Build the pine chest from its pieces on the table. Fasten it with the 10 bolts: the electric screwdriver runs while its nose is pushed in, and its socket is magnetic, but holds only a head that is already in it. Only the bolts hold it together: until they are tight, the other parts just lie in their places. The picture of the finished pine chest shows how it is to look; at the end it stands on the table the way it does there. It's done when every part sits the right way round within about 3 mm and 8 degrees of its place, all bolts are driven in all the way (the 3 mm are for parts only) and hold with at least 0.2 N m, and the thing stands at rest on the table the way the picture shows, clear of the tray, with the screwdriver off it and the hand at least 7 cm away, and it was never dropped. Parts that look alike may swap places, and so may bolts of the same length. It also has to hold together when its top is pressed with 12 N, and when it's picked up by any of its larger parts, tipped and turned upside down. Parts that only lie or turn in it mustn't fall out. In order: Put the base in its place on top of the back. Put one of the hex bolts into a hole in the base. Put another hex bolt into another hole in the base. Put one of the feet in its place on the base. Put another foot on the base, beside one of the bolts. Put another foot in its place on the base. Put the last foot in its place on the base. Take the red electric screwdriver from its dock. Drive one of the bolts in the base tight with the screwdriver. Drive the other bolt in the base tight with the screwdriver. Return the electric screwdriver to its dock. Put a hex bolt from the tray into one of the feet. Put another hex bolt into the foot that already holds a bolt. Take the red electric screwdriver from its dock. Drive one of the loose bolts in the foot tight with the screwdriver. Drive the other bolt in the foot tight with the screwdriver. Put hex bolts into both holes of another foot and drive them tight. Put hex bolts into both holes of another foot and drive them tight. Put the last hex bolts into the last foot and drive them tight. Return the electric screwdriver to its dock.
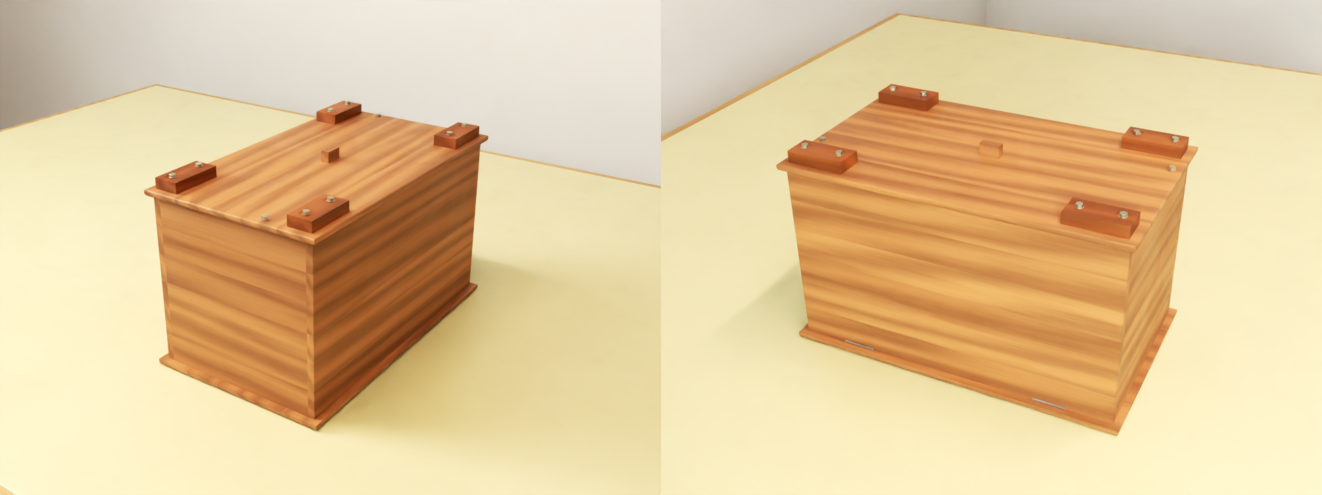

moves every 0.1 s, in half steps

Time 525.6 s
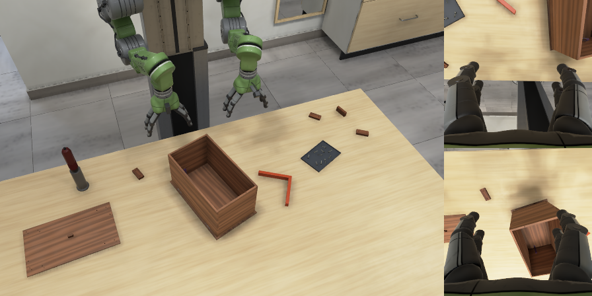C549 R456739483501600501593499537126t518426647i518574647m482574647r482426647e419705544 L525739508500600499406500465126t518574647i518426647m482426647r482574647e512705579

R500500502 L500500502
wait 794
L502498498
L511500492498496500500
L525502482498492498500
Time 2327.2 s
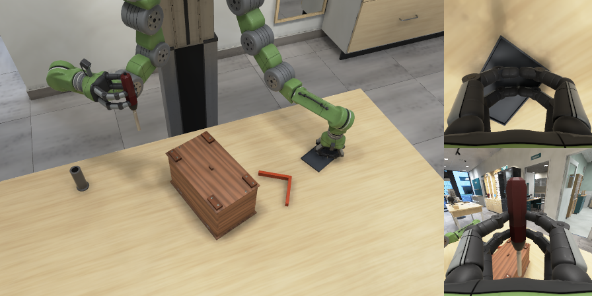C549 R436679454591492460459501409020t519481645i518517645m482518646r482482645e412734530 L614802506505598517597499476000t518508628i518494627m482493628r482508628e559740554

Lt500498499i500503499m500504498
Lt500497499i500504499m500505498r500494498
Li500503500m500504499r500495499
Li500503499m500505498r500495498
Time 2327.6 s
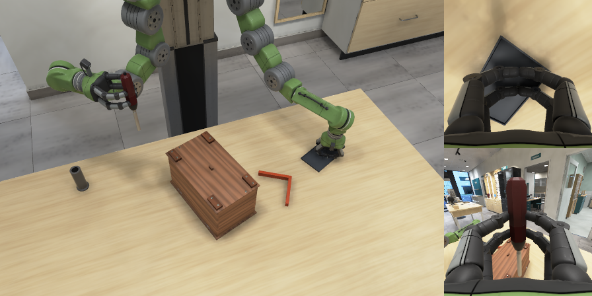C549 R436679454591492459459501409020t519481645i518517645m482518646r482482645e412734530 L614802506505598517597499476000t518507629i518495628m482494629r482508629e559740553

Lt500497499i500504498r500494498
Lr500494497
hold
hold
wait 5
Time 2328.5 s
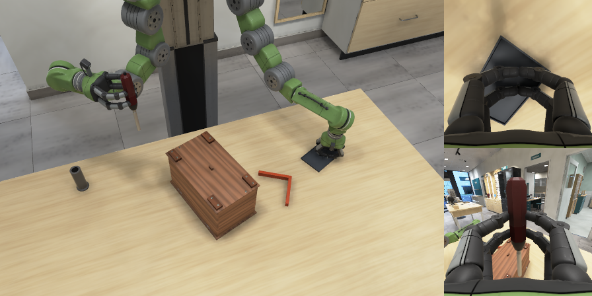C549 R436679454591492459459501409020t519481645i518517645m482518646r482482645e412734530 L614802506505598517597499476000t518507629i518495628m482494629r482508629e559740554

Le503470496
Re500500498
Le503484496
Re497508493
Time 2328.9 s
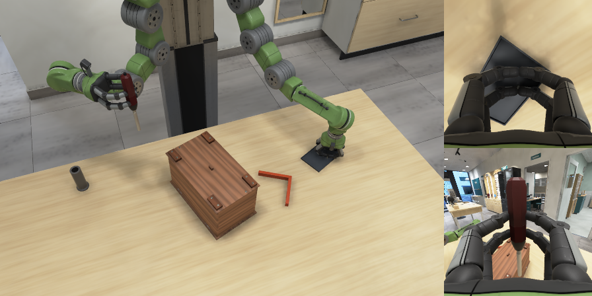C549 R436679454591492459459501409020t519481645i518517645m482518646r482482645e412734530 L614802506505598517597499476000t518507629i518495628m482493629r482507629e560737553

Lr500495498
L500494502t500499499i500502499m500504498r500496498
Rr501535480 L500484502m500503499r500497499
Rr501535480 L500476502t500499500i500501500r500498499
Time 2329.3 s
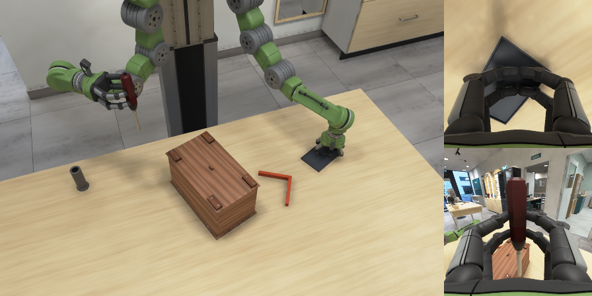C549 R436679454591492459459501409020t519481645i518517645m482518646r482482645e412734530 L614801506504598517597500476000t518507629i518495628m482493629r482507629e559737554

Ri501466482m501466482 L500474502t500499500m500502499
Ri501466482m501466482r501535481 L499482504i500501500
Lt500499499i500500499
Rm501466481 Lm500501499r500499499
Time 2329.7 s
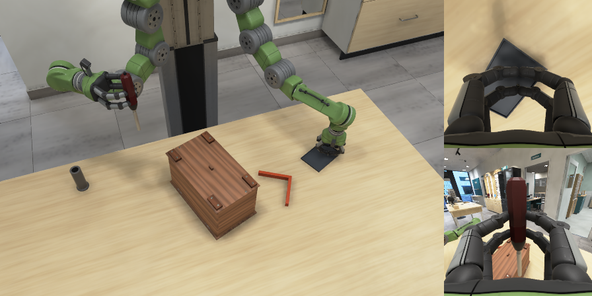C549 R436679454591492459459501409020t519481645i518517645m482518646r482482645e412734530 L614798507504598517597500476000t518507629i518494629m482493629r482507629e559737554

Rm501466481r501535480 Lt500500499
Rr501535480 Li500501500
Ri501466482m501466482
Ri501466482m501466482r501535481
Lt500499500
Rm501466481
Rm501466481r501535480 Li500501500m500502500r500498500
Rr501535480 Lt500499500
Ri501466482m501466482
